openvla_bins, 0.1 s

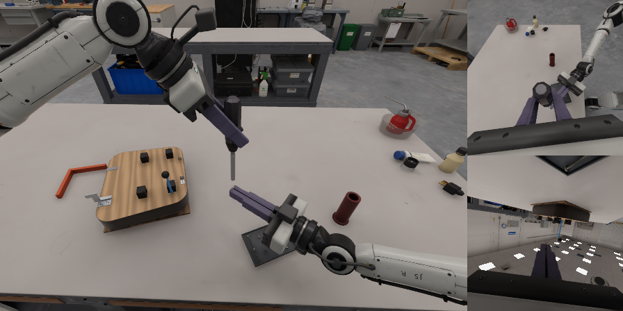R 5 96 534, -80 -39 46, -60 53 -60, 2. L 10 -43 428, 58 51 63, 24 64 -73, 31. Base. Camera 581, 0 -76 -65

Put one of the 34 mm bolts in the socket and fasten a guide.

128 128 128 128 128 128 0 128 129 129 128 128 128 42 128 128 128
